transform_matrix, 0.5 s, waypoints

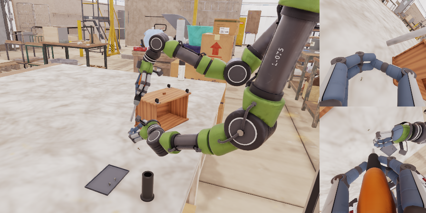R 658 -14 258, -1 46 -89, -82 50 27, 19, tips 0 -18 145, 12 20 146, -12 17 147. L 639 52 98, 90 -18 -40, 3 -88 47, 0, tips 0 4 128, 12 -3 130, -12 -4 131. Base. Camera 69 776 565, 48 -80 -35, -85 -53 4
right matrix: -0.570 -0.822 -0.010 0.658 -0.733 0.503 0.458 -0.014 -0.371 0.268 -0.889 0.258; gripper: 0.019; thumb: 0.000 -0.018 0.145; index: 0.012 0.020 0.146; middle: -0.012 0.017 0.147
left matrix: 0.436 0.028 0.899 0.639 0.433 -0.883 -0.182 0.052 0.789 0.469 -0.397 0.098; gripper: 0.000; thumb: 0.000 0.004 0.128; index: 0.012 -0.003 0.130; middle: -0.012 -0.004 0.131
base: 0.000 0.000 0.000

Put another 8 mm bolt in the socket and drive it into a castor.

right matrix: -0.570 -0.821 -0.009 0.725 -0.733 0.504 0.457 0.006 -0.371 0.268 -0.889 0.296; gripper: 0.005; thumb: 0.000 0.001 0.137; index: 0.012 0.002 0.138; middle: -0.012 0.001 0.141
left matrix: 0.727 0.336 0.599 0.626 0.477 -0.874 -0.090 0.040 0.493 0.351 -0.796 0.075; gripper: 0.010; thumb: 0.000 0.013 0.129; index: 0.012 -0.011 0.131; middle: -0.012 -0.012 0.131
